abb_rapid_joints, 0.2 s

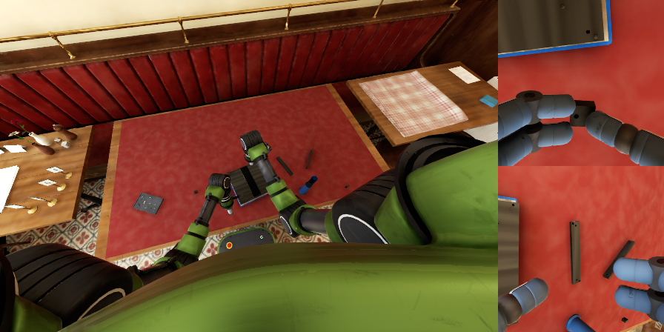R joints -15 5 100 0 -105 79, 517 -195 959, 29 -58 -76, 33 -69 65, 47, tips 0 -32 130, 12 31 131, -12 32 131. L joints -30 -5 91 19 -112 31, 338 36 823, 13 -7 -99, -99 0 -13, 8, tips 0 12 129, 12 -13 130, -12 -13 130. Torso joints 752. Base. Camera 94 -14 1737, 43 -10 -90, -23 -97 0
T_ROB_R: MoveAbsJ [-15.1,4.7,100.4,-0.3,-104.6,79.1], vmax, fine, tool0;
T_ROB_R: g_MoveTo 46.7;
T_ROB_R: Set_thumb [0.0,-32.3,130.1];
T_ROB_R: Set_index [11.5,31.3,131.1];
T_ROB_R: Set_middle [-11.5,31.7,130.7];
T_ROB_L: MoveAbsJ [-29.9,-5.1,90.7,19.2,-111.8,31.1], vmax, fine, tool0;
T_ROB_L: g_MoveTo 7.9;
T_ROB_L: Set_thumb [0.0,12.3,128.5];
T_ROB_L: Set_index [11.5,-12.7,130.4];
T_ROB_L: Set_middle [-11.5,-12.7,130.5];
Set_torso [752.3];
Set_base [0.0,0.0,0.0];

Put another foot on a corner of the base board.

T_ROB_R: MoveAbsJ [-15.1,4.6,100.4,-0.3,-104.6,79.1], vmax, fine, tool0;
T_ROB_R: g_MoveTo 46.9;
T_ROB_R: Set_thumb [0.0,-32.3,130.2];
T_ROB_R: Set_index [11.5,31.0,131.1];
T_ROB_R: Set_middle [-11.5,31.2,130.8];
T_ROB_L: MoveAbsJ [-34.3,2.0,80.3,28.3,-108.6,46.6], vmax, fine, tool0;
T_ROB_L: g_MoveTo 0.0;
T_ROB_L: Set_thumb [0.0,6.0,125.0];
T_ROB_L: Set_index [11.5,-7.0,127.4];
T_ROB_L: Set_middle [-11.5,-7.4,127.5];
Set_base [0.0,-0.2,0.0];
